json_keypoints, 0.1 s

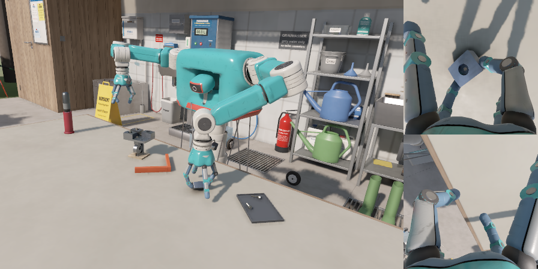R 394 -249 179, -1 0 -100, 57 -82 0, 46, tips 0 -30 123, 96 0 109, 0 30 123, -96 0 109. L 460 383 27, 0 0 -100, -89 46 0, 40, tips 0 26 123, 85 0 117, 0 -28 123, -84 0 118. Base. Camera 1041 986 470, -66 -69 -31, -73 68 6
{"right": {"points": [394.5, -249.5, 299.3, 375.0, -222.0, 179.4, 412.7, -276.4, 179.1], "thumb": [0.0, -29.9, 122.8], "index": [96.2, 0.0, 108.6], "middle": [0.0, 29.7, 123.5], "ring": [-96.1, 0.0, 108.7]}, "left": {"points": [460.3, 383.1, 146.6, 433.5, 396.9, 26.6, 487.0, 369.3, 26.6], "thumb": [0.0, 25.6, 123.2], "index": [85.2, 0.0, 117.4], "middle": [0.0, -27.9, 123.3], "ring": [-83.9, 0.0, 118.2]}, "base": [0.0, 0.0, 0.000]}

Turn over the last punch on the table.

{"right": {"points": [394.5, -249.2, 299.5, 375.2, -222.0, 179.6, 412.5, -275.8, 179.3], "thumb": [0.0, -29.5, 122.7], "index": [95.3, 0.0, 109.3], "middle": [0.0, 29.5, 123.4], "ring": [-95.6, 0.0, 109.0]}, "left": {"points": [463.4, 389.1, 137.7, 443.1, 399.8, 17.7, 483.5, 378.4, 17.7], "thumb": [0.0, 19.8, 121.3], "index": [86.9, 0.0, 116.6], "middle": [0.0, -18.7, 120.8], "ring": [-86.9, 0.0, 116.0]}}
